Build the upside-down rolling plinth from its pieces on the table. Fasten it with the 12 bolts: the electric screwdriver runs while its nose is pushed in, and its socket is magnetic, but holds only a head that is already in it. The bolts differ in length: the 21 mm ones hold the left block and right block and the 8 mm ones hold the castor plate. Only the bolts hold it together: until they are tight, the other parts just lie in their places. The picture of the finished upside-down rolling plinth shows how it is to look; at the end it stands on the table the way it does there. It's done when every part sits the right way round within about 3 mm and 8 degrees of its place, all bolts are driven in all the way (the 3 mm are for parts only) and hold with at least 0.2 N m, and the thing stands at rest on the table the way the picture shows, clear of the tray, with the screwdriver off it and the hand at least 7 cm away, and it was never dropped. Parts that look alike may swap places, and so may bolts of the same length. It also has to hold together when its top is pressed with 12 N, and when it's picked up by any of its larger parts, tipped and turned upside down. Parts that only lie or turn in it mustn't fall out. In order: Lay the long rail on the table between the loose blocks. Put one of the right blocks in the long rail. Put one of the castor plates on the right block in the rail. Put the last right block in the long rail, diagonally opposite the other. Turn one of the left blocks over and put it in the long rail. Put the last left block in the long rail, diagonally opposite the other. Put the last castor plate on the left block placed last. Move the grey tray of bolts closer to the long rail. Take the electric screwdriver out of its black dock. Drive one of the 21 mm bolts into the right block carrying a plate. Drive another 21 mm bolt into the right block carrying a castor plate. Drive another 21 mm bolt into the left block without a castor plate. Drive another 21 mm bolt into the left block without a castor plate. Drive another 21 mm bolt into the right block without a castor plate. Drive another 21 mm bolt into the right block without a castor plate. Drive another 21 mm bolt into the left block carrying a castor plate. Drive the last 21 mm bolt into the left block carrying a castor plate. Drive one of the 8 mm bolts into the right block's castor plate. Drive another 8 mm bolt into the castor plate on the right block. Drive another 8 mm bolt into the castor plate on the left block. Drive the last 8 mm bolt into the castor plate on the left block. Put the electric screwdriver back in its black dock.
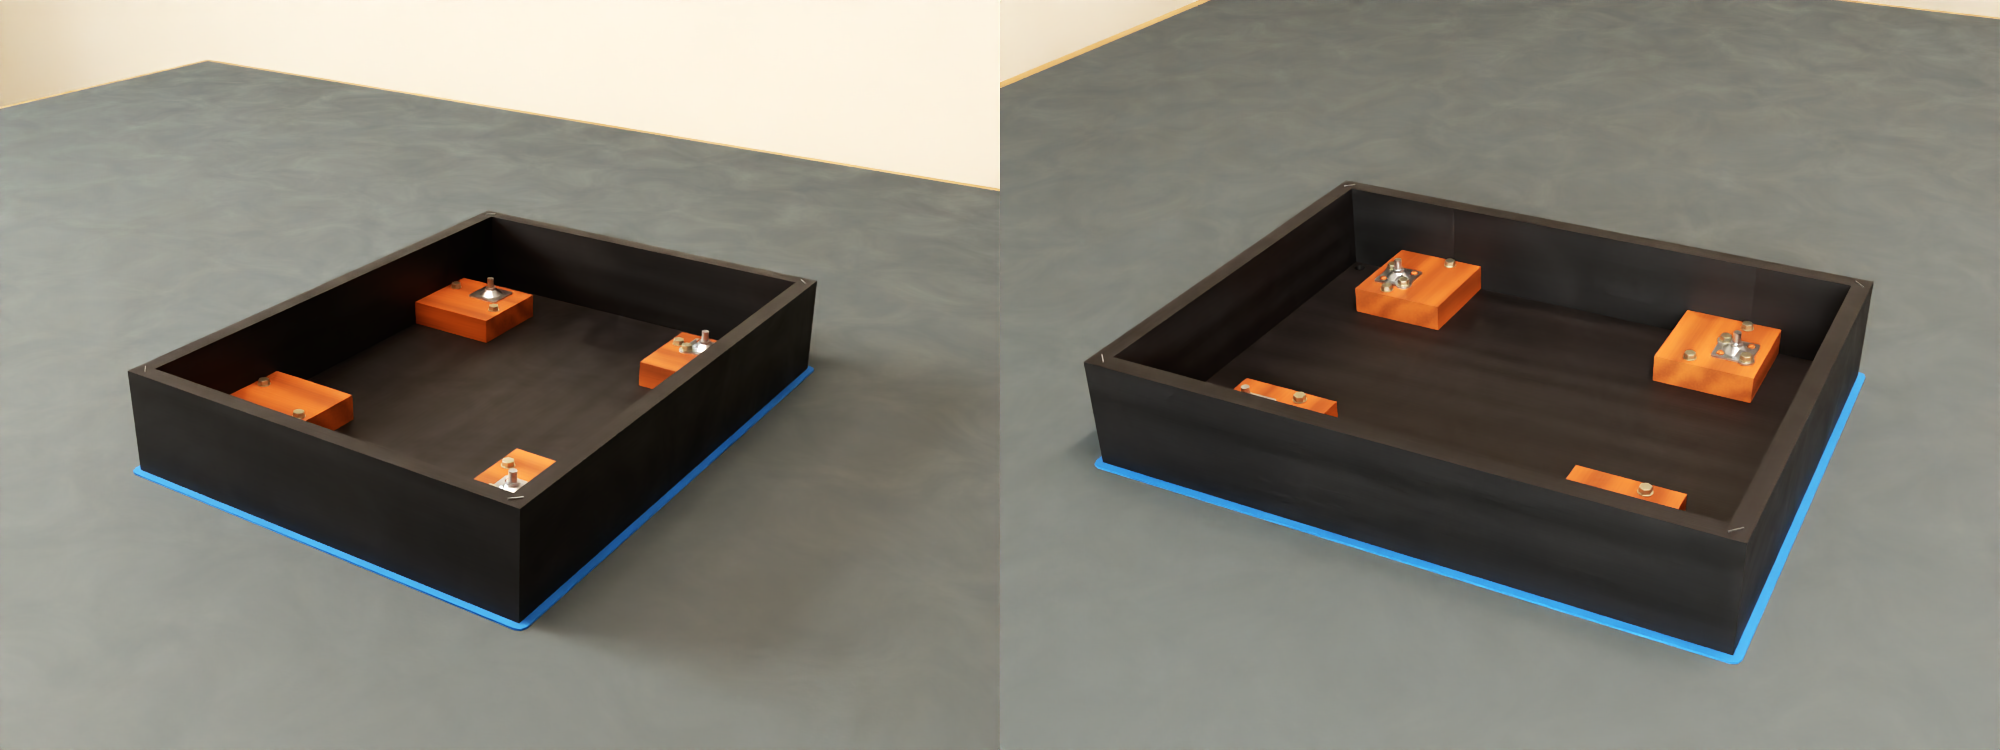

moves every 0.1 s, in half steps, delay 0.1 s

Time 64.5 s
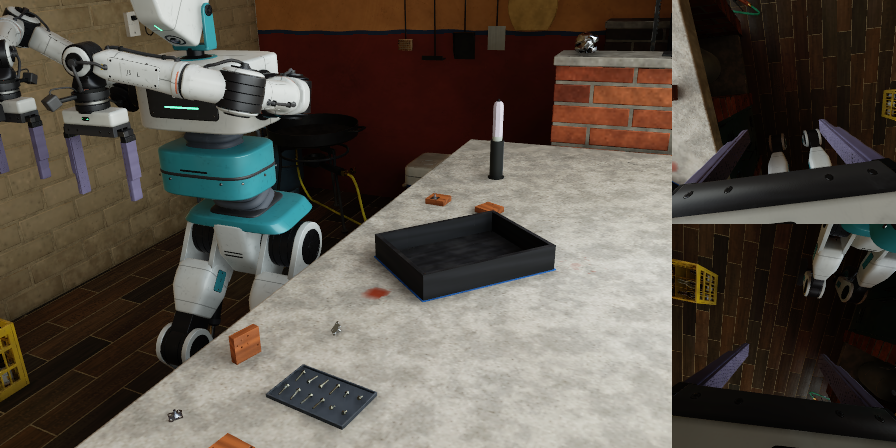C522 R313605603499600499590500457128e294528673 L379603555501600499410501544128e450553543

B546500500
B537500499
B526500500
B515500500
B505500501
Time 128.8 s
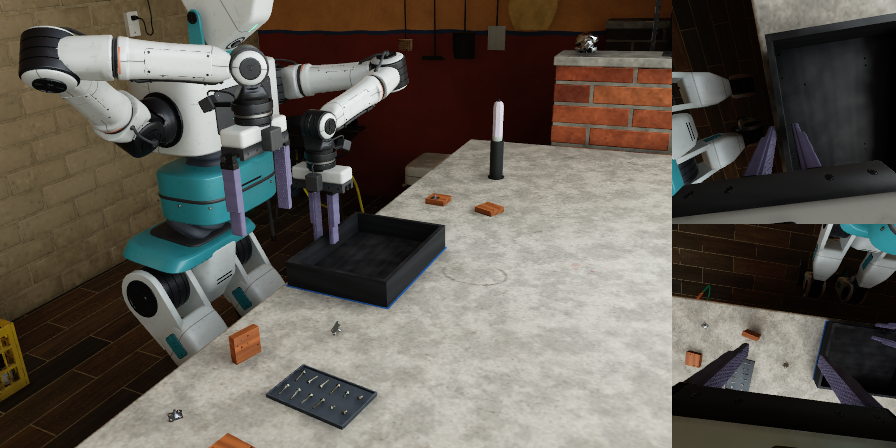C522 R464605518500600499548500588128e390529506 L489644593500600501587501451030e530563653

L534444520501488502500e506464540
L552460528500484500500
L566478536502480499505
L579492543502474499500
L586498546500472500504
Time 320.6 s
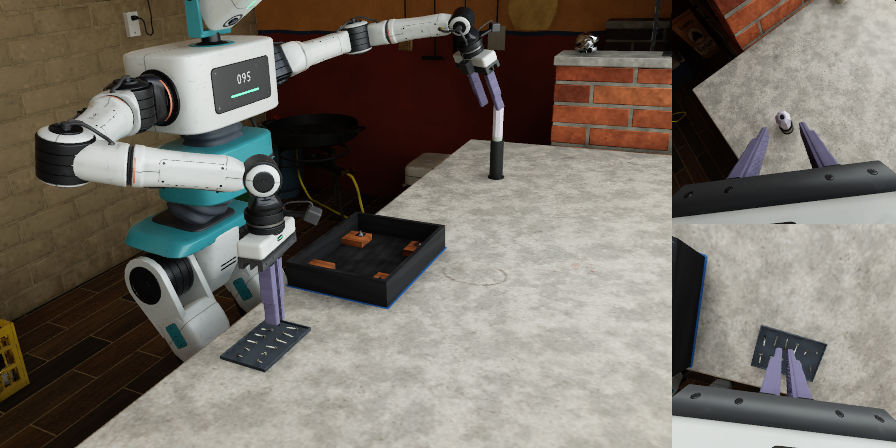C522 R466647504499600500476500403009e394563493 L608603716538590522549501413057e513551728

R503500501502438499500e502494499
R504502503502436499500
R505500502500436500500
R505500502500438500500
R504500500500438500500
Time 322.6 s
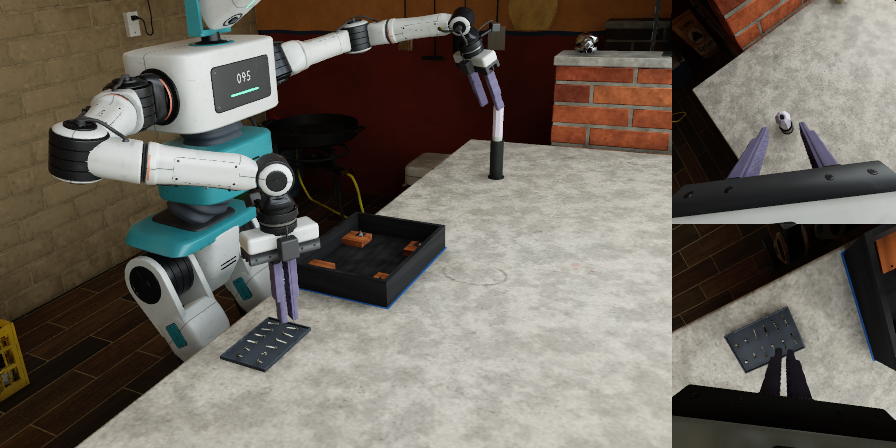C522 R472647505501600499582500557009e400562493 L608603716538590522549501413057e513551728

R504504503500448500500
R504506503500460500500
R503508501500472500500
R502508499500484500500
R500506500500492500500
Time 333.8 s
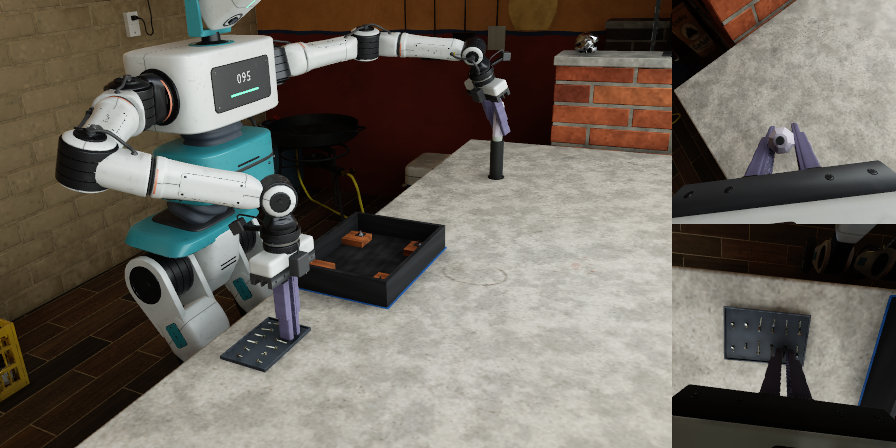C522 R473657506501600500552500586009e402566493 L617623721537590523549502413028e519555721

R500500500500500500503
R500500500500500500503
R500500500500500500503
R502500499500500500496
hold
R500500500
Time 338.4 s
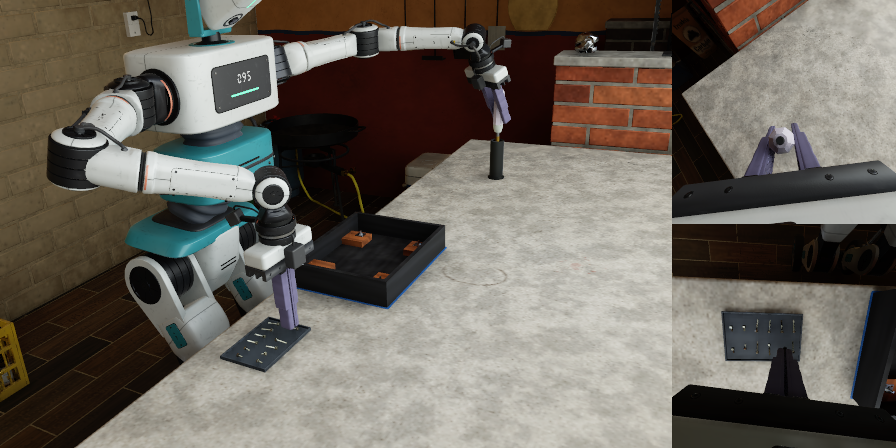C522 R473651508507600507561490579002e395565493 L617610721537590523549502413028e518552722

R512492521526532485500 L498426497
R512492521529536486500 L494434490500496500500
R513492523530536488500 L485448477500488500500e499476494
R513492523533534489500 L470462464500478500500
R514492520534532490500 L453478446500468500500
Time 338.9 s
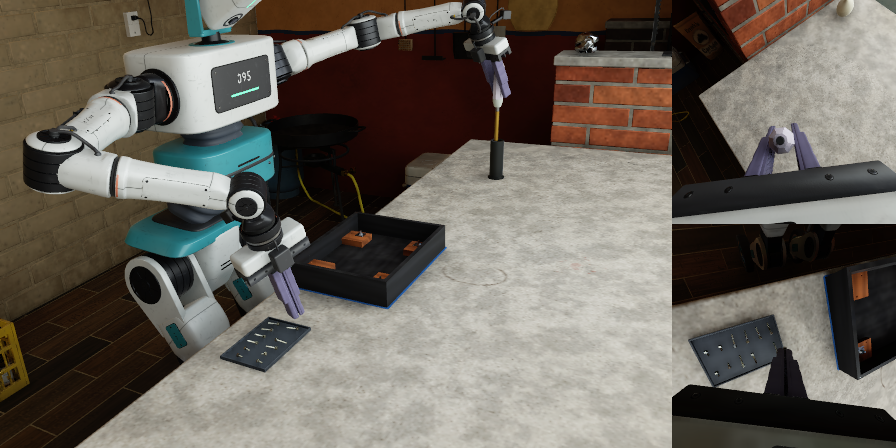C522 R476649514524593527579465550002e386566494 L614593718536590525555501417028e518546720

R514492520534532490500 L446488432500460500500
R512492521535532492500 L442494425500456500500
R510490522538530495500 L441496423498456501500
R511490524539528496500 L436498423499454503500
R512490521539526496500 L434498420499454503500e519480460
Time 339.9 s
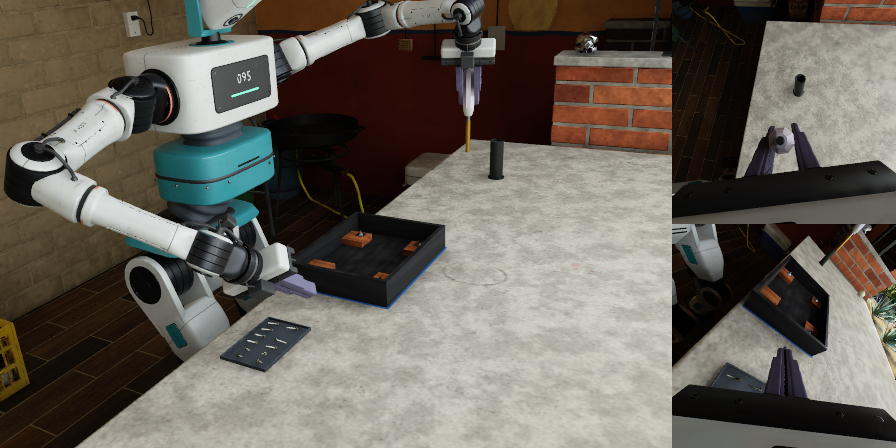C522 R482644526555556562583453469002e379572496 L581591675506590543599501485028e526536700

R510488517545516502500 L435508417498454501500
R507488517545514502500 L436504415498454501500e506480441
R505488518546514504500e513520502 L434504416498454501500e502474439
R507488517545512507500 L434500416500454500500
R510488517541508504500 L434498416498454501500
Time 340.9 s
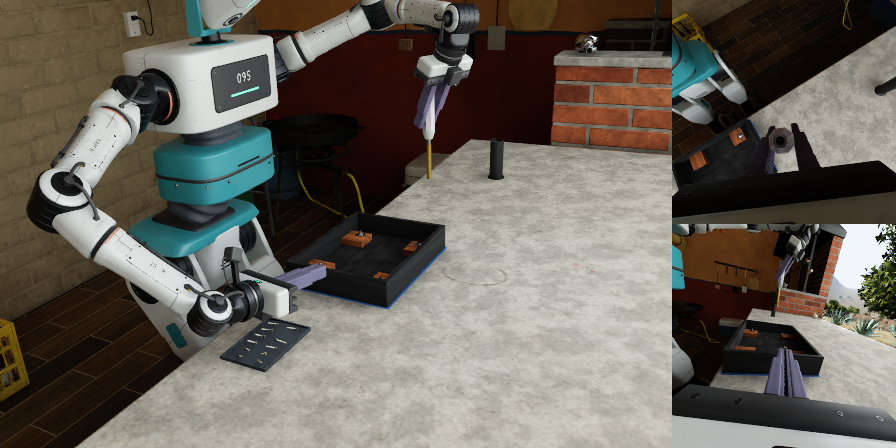C522 R488638536566510575575497434002e386584497 L545592628471590531575501567028e528529671

R504500507503500501500 L440500414500454500500
L439502413500454500500e491494464
L441504412497454499500
L443500411497454499500
L444498410498454501500
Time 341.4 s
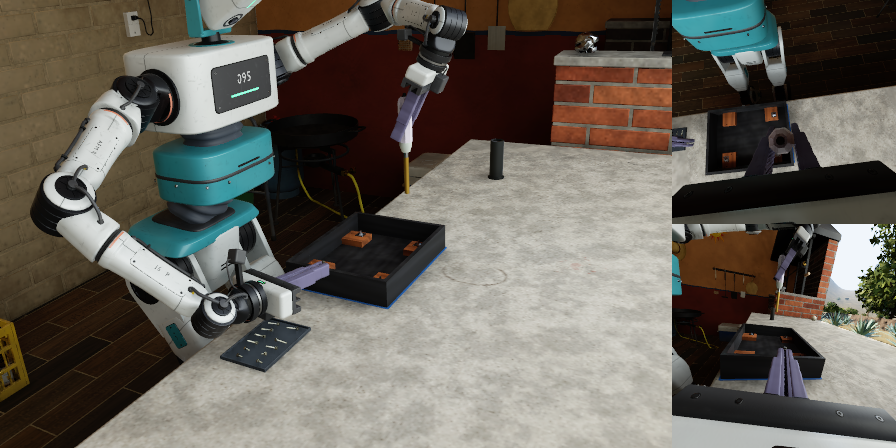C522 R489638537566508575575499434002e387584497 L528593603461591516539501592028e526528661

L445500407498454501500
L445502407498454501500
L443500408498454501500
L443498408499454498500
L445496407499456498500
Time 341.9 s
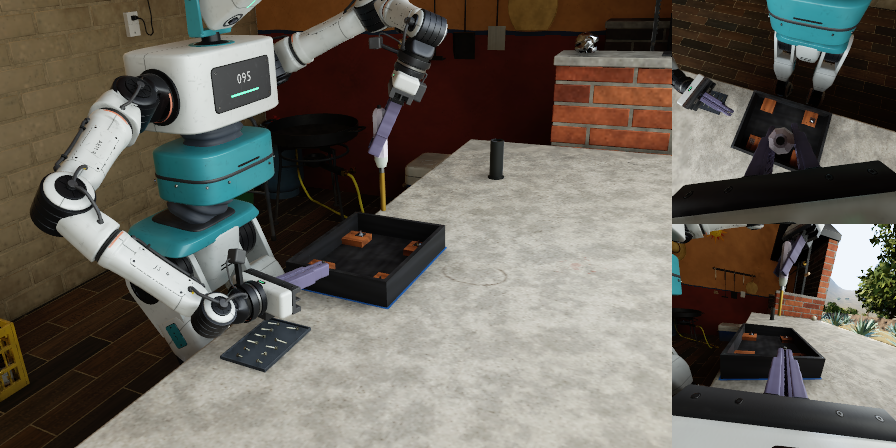C522 R489638537566509575575499434002e387584497 L512593577457590497496501600028e522527650

L448498408498456501500
L452500410498454501500
L451500413497454499500
L445500414497454499500
L443498415497454499500
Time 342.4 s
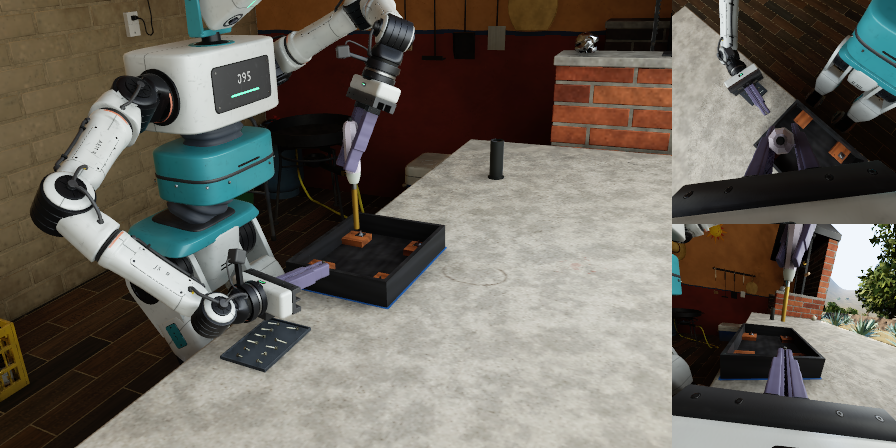C522 R489638537566509575575499434002e387584497 L498594552463590479455502589028e515523639

L449500418497456499500
L457502428497462499500
L467506445498472501500
L479506463498480501500
L490506483
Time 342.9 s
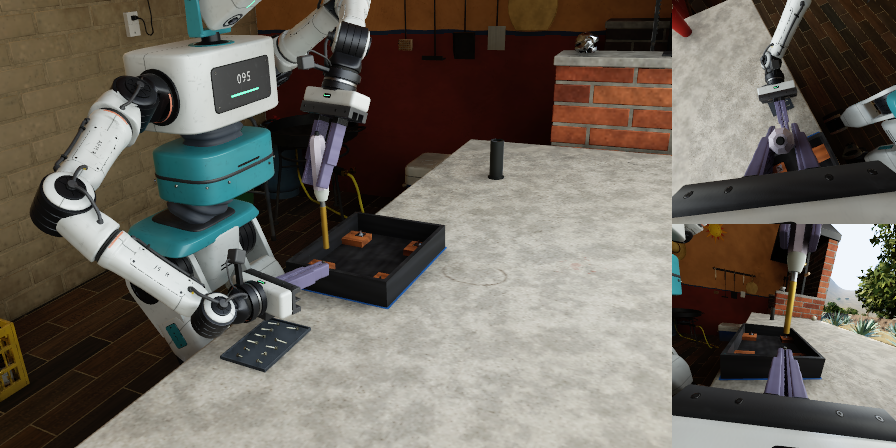C522 R489638537566509575575499434002e387584497 L485595533472590467427502568028e505521629

L497506495499496498500
hold
hold
hold
hold
hold
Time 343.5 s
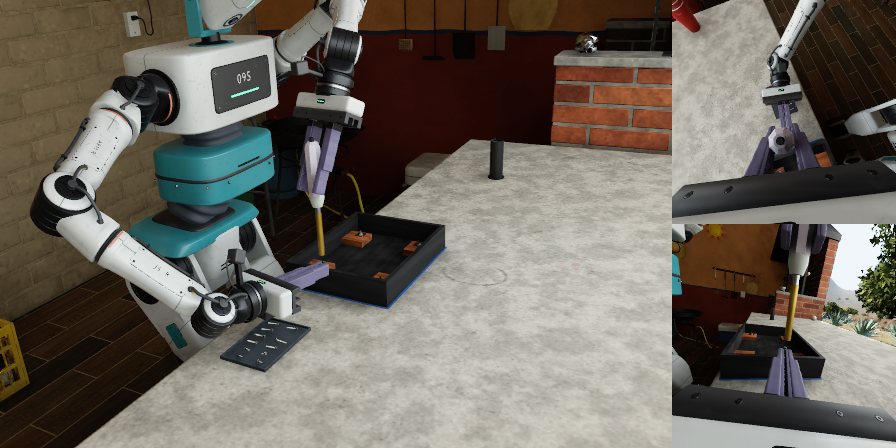C522 R489638537566509575575499434002e387584497 L484596532473590465425503566028e504520628

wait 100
L501500502
L501504502
L501506502
L501508502
L503510501
L503510501
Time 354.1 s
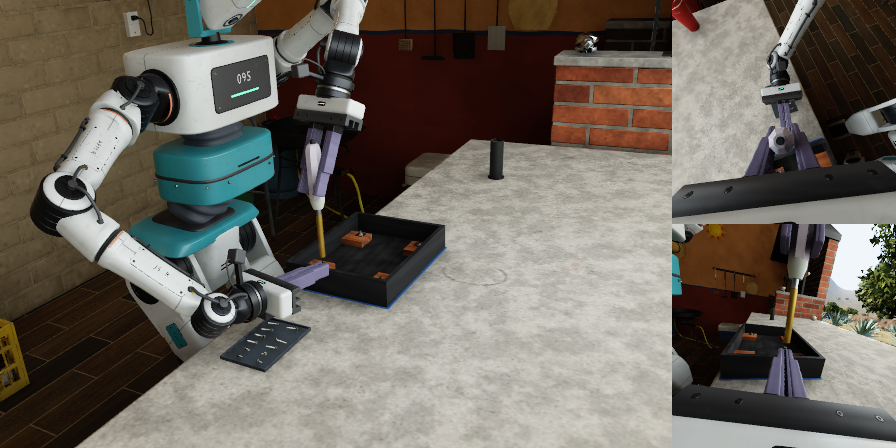C522 R489638537566509575575499434002e387584497 L484598532473590465425503566028e505521628

L501508502
L500506500
L500506500
L500506500
L498508501
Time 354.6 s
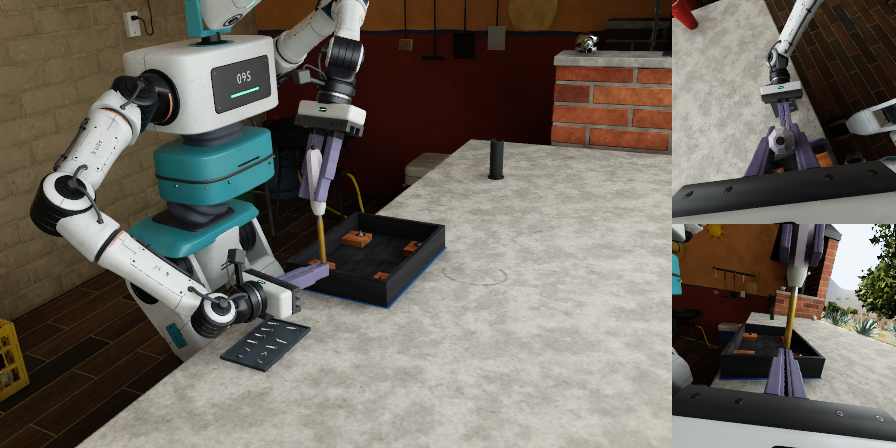C522 R489639537566509574575499434002e387584497 L485600532473590465425503566028e505522628

L498508501
L498510501
L498512501
L499512503
hold
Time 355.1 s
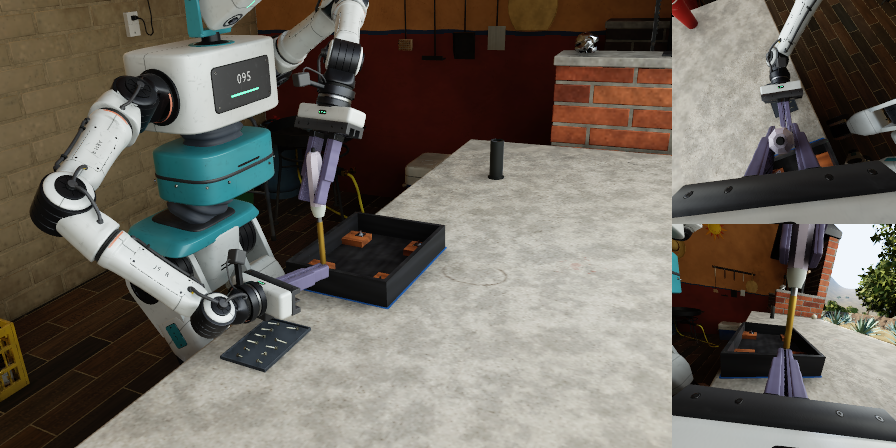C522 R488639537566510574575499434001e387584497 L484602532473590465425503566028e505522628

hold
hold
L500506504
L500504504
R501496502 L500504504
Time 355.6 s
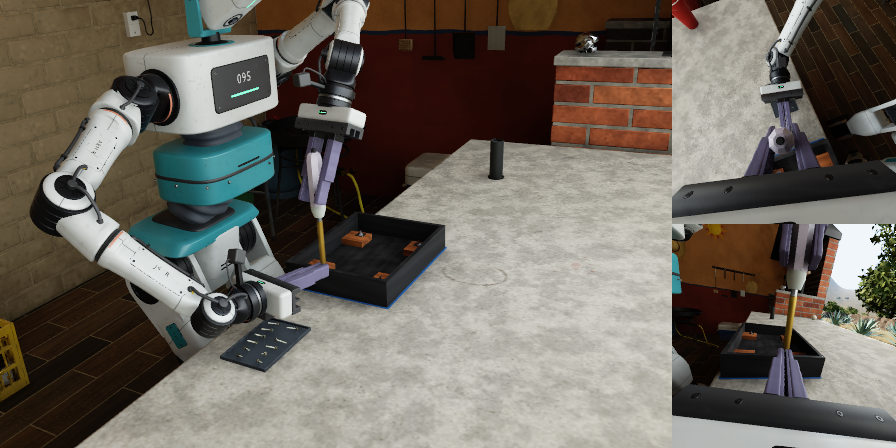C522 R488639537566509574575499434001e387584497 L485601532473590465425503566028e505522628

L499500503
hold
L501504502
hold
hold
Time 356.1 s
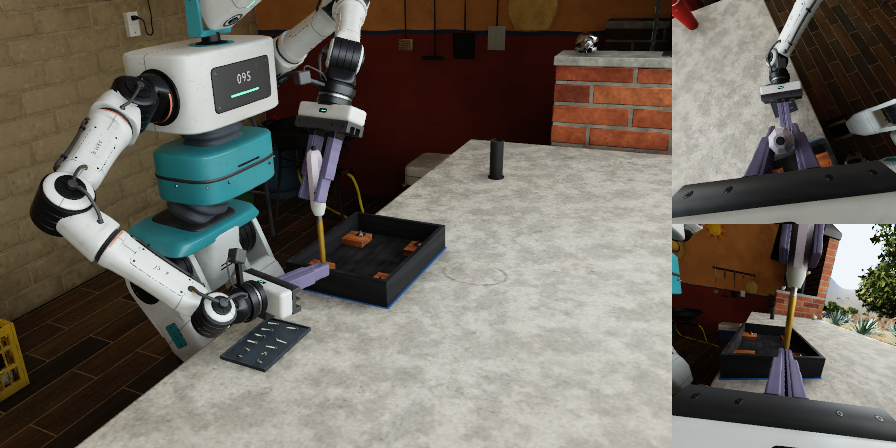C522 R489638537566509574575499434001e387584497 L485601532473590465425503566028e505522629

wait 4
L501502502
L498498501
L497494499
L496490497
L496488497
L498488497
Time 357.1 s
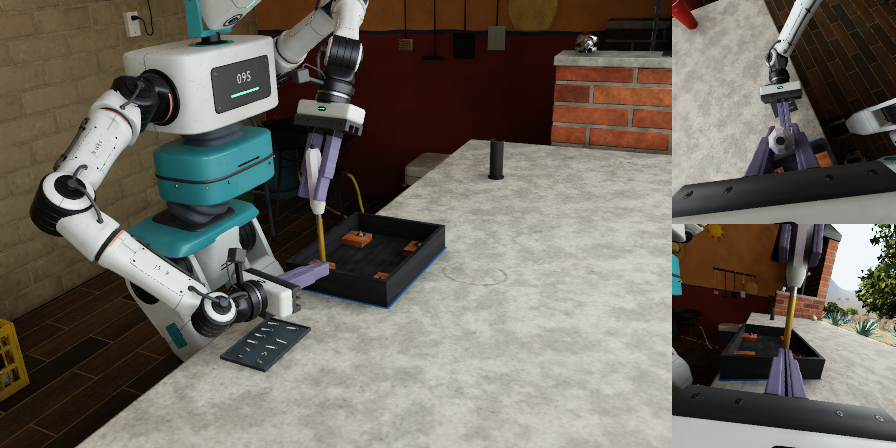C522 R489638537566508575575499434001e387584497 L484599532473590465425503566028e504521628

hold
hold
hold
hold
hold
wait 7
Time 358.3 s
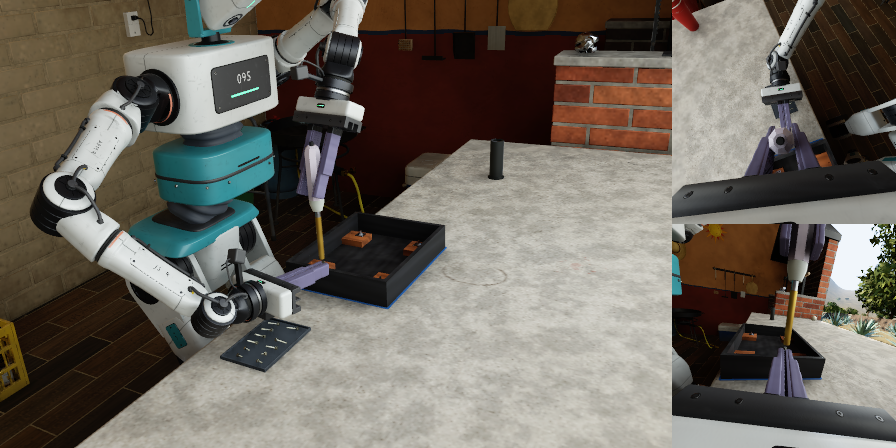C522 R489638537566509575575499434001e387584497 L484598532473590465425503566028e504521628

hold
hold
hold
hold
hold
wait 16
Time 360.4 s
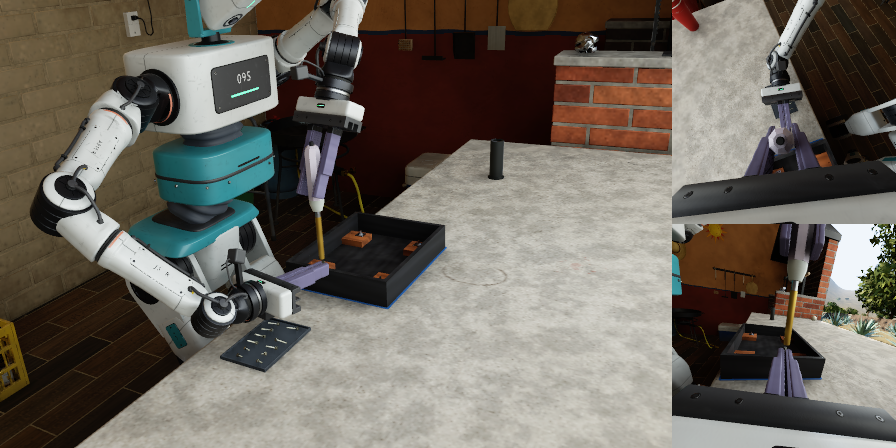C522 R489638537566509575575499434001e387584497 L484598532473590465425503566028e504521628

hold
hold
hold
hold
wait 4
L503502501
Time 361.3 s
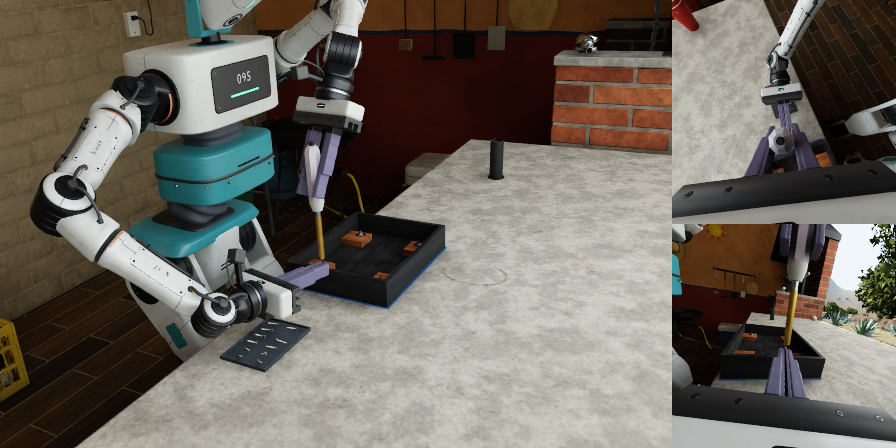C522 R489638537566509575575499434001e387584497 L484598532473590465425503566028e504521628

L504504503
L503506505
L503504505
L502504503
L498506501
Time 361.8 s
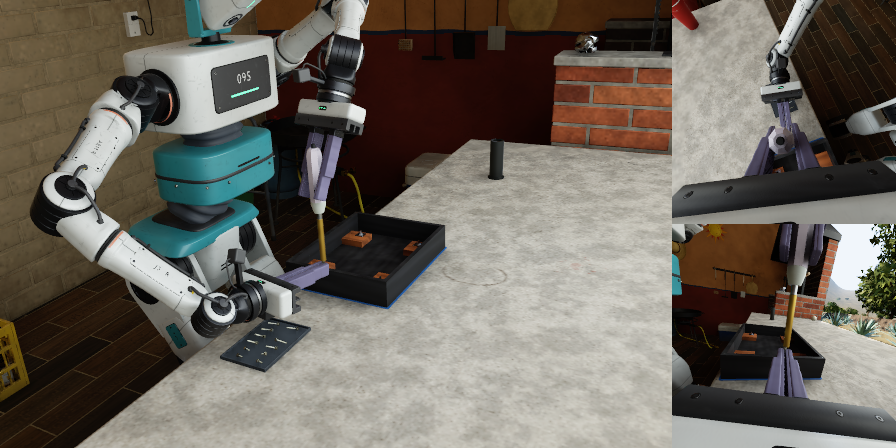C522 R489638537566509575575499434002e387584497 L485600533473590465425503566028e505522629

L497506499
L500506500
L500508500
L500510500
L498510501
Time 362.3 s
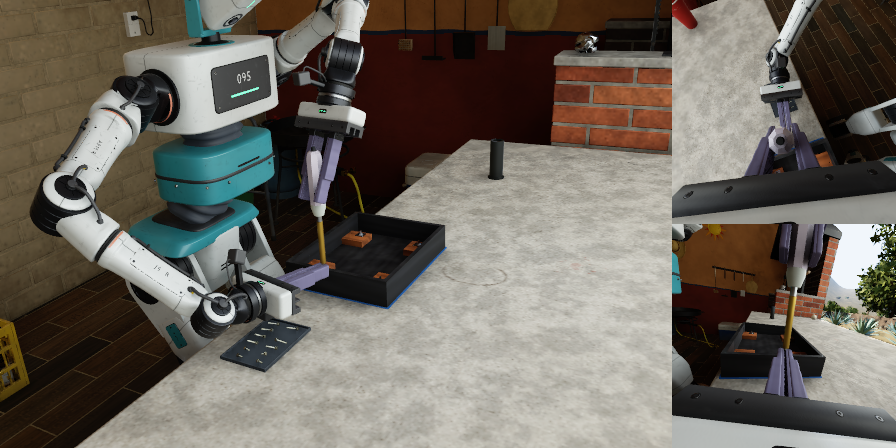C522 R488639537566510574575499434002e387584497 L485601532473590465425503566028e505522628

L498510501
L499512503
hold
hold
L501506502
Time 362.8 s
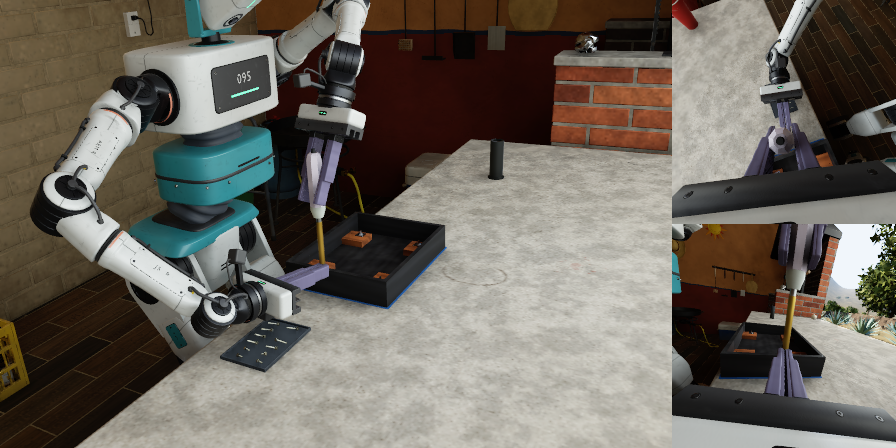C522 R489639537566509574575499434001e387584497 L484602532473589465425503566028e506522628

L501502502
L499500503
L500500504
hold
hold
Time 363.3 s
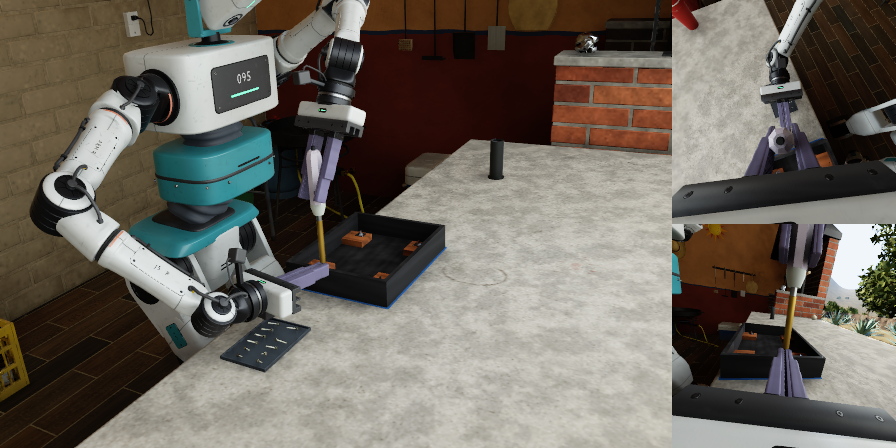C522 R489638537566509574575499434001e387584497 L485600533473590465425503566028e505522629

L501504502
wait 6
L499500503
L498496501
L497490499
L495488496
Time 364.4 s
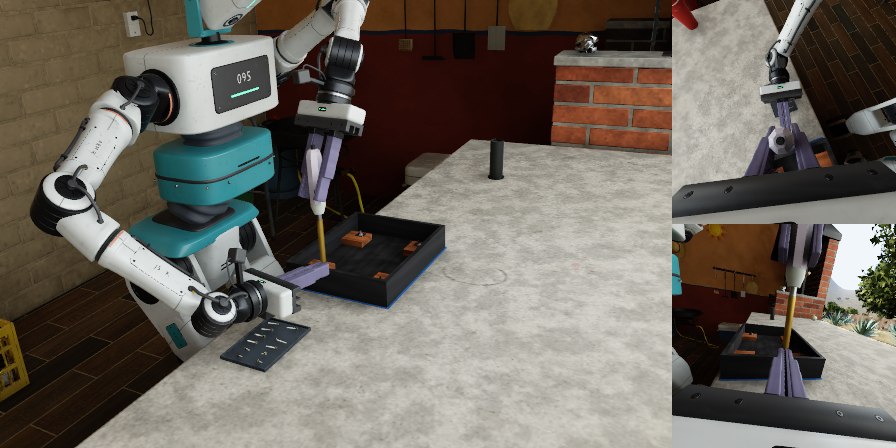C522 R489638537566508575575499434001e387584497 L484600533473590465425503566028e505521629

L497488495
L496492497
hold
L499496498
hold
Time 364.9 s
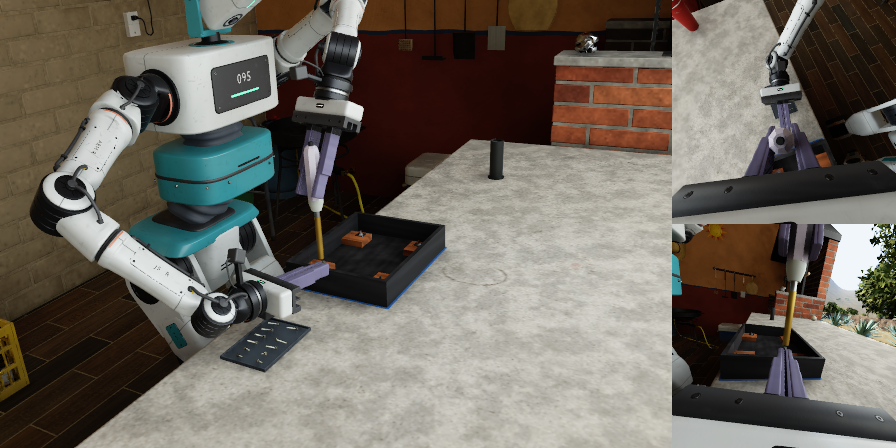C522 R489638537566508575575499434001e387584497 L484598532473590465425503566028e504521628

hold
hold
hold
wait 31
L501500502
hold
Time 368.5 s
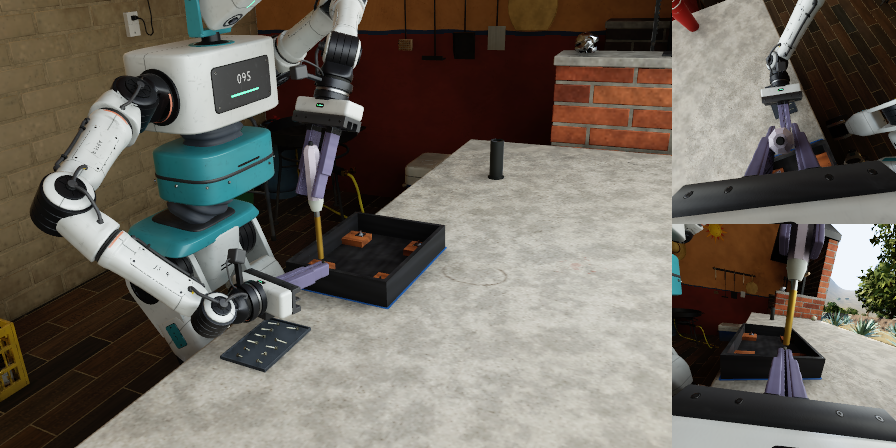C522 R489638537566509575575499434001e387584497 L484598532473590465425503566028e504521628

L504502503
L505504504
L503506505
L500508504
L499508503
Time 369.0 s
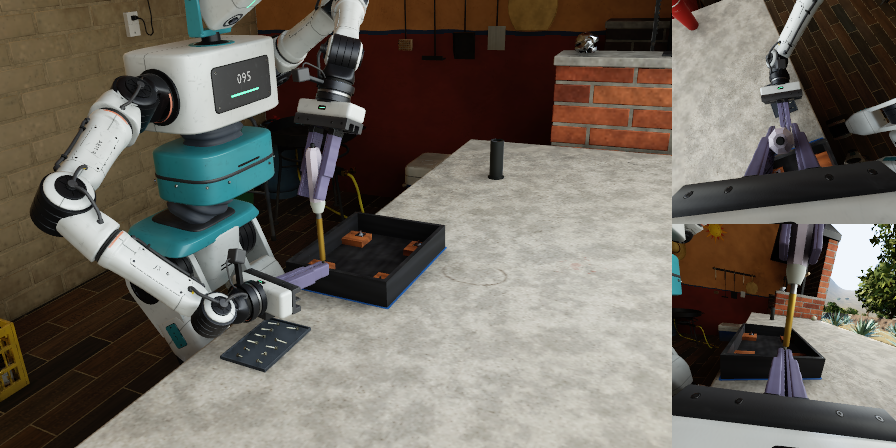C522 R489638537566509575575499434001e387584497 L484600533473590465425503566028e505521629

L500508500
L502508499
L503508501
L501508502
L501510502
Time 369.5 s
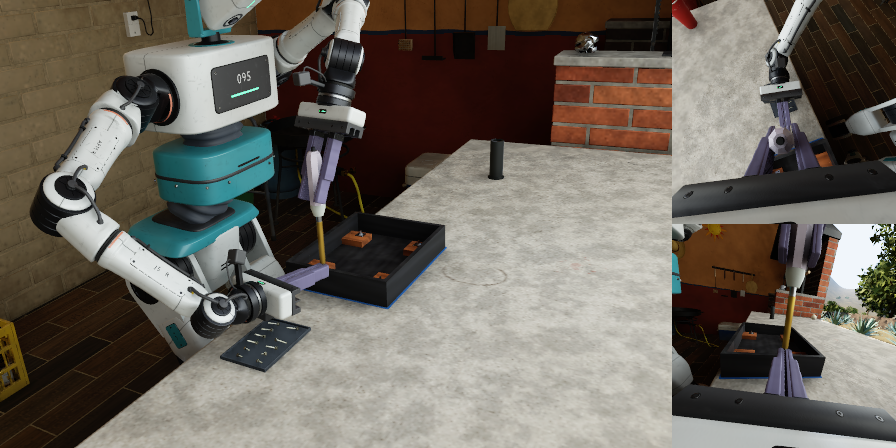C522 R489639537566509574575499434001e387584497 L484601533473590465425503566028e505522628

L500512500
L500512500
hold
hold
L502508503
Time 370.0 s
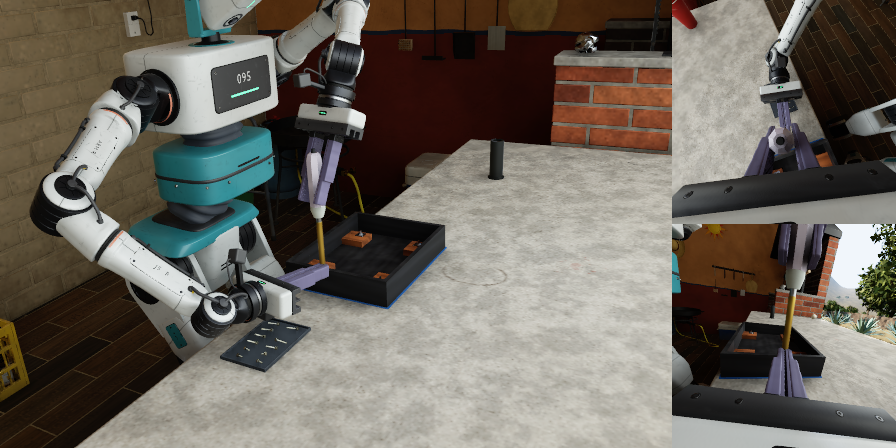C522 R489639537566510574575499434001e387584497 L484602532473590465425503566028e506523628

L502504503
L499500503
L499498503
hold
hold
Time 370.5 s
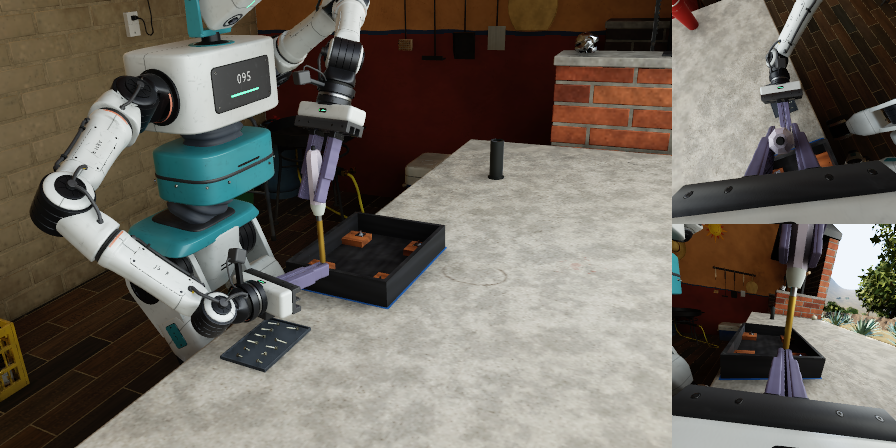C522 R489638537566509574575499434001e387584497 L485600533473590465425503566028e505522629

L499504503
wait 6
L501500502
L501498502
L498492501
L496488497
L495488496
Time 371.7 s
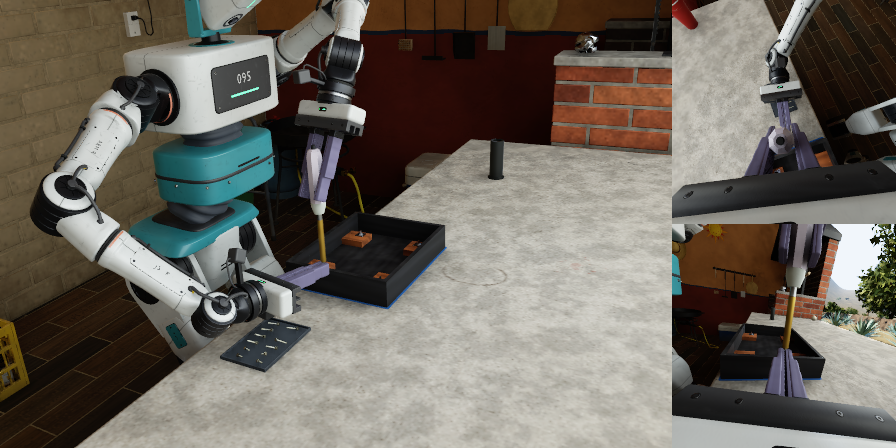C522 R489638537566508575575499434001e387584497 L484600533473590465425503566028e505521629

L495492496
hold
hold
hold
hold
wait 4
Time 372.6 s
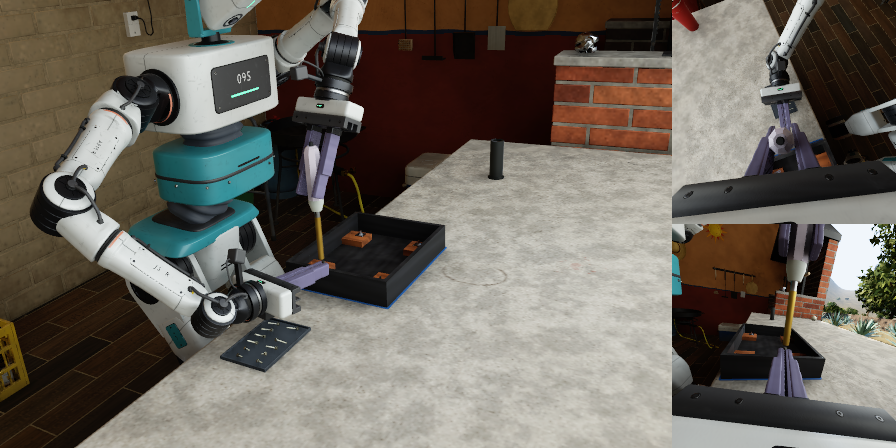C522 R489638537566509575575499434001e387584497 L484598532473590465425503566028e504521628

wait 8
R500500500503500496500
R500500500506500494500
R501500502506500494500
R501500502504500495500
hold
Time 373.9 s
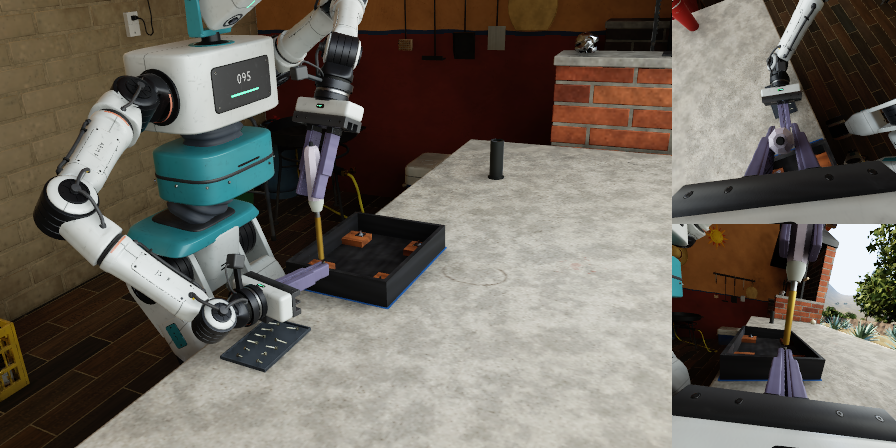C522 R489638537566504575575498434001e388587498 L484598532473590465425503566028e504521628

hold
hold
hold
hold
hold
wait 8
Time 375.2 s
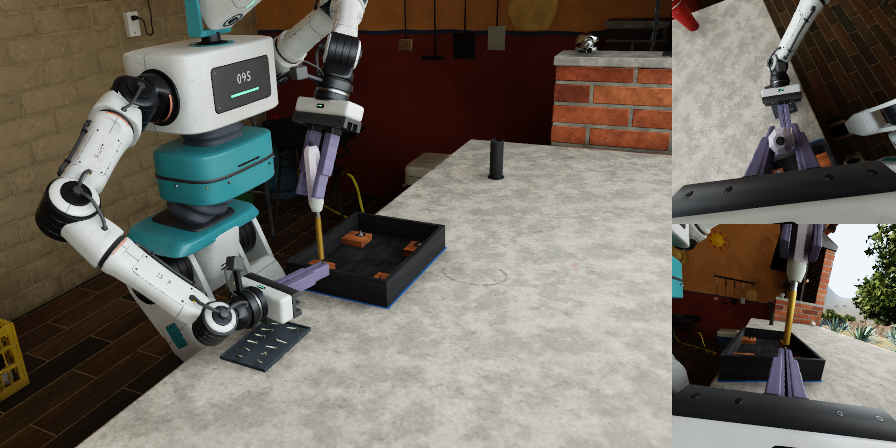C522 R489638537566503575575498434001e388587498 L484598532473590465425503566028e504521628

hold
hold
hold
hold
hold
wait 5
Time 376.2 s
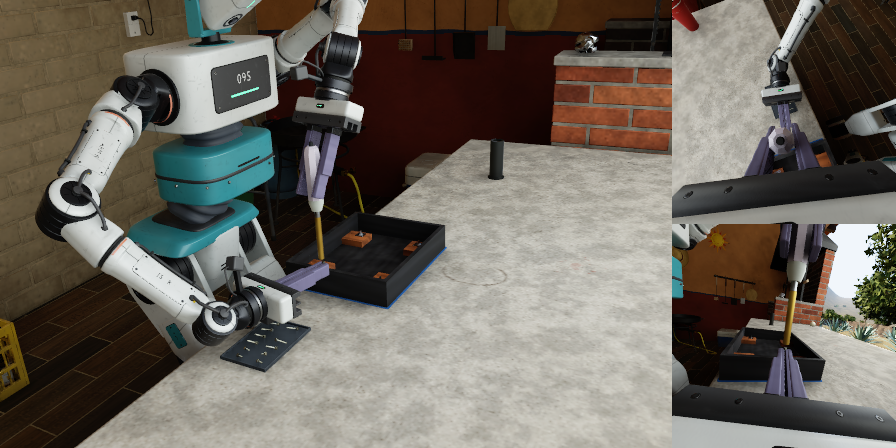C522 R489638537566503575575498434001e388587498 L484598532473590465425503566028e504521628

hold
hold
hold
hold
hold
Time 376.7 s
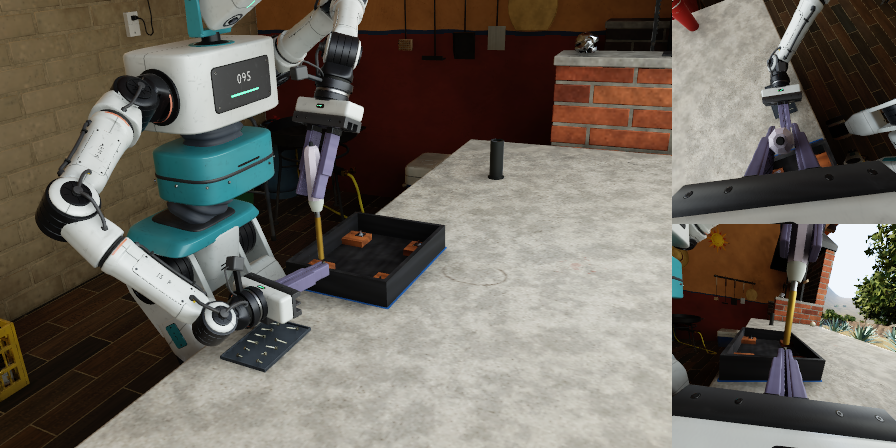C522 R489638537566503575575498434001e388587498 L484598532473590465425503566028e504521628

hold
L501500502
L504502503
R500498500 L504504503
L503506505
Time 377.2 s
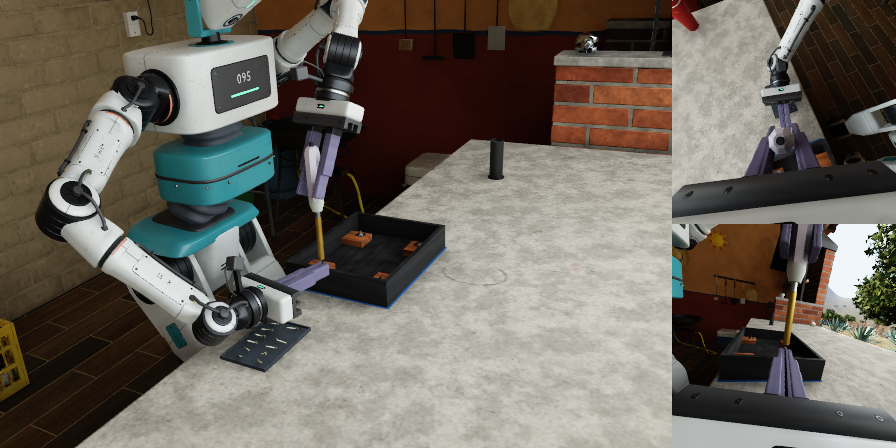C522 R489638537566503575575498434001e388587498 L484599532473590465425503566028e505521628

L503504505
L503504501
L502504499
L500506500
L501506502
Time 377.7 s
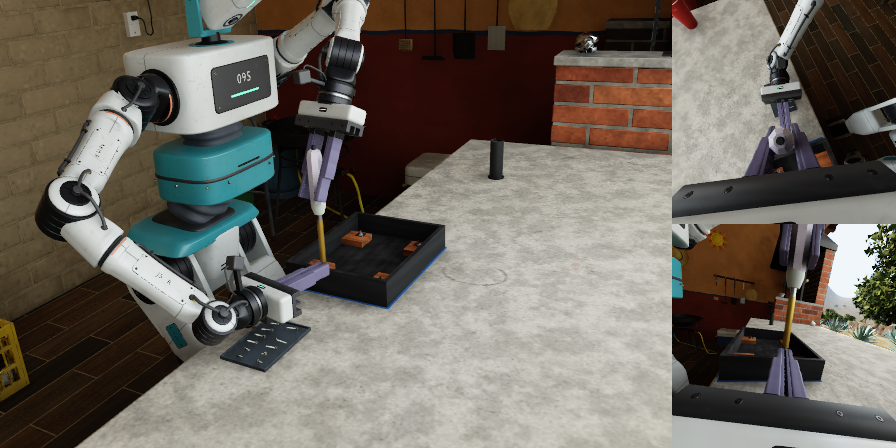C522 R489638537566503575575498434002e388587498 L485601533473590465425503566028e505522629

R500496500502500499500 L501508502
L500510500
L500512500
L500512500
R501494502
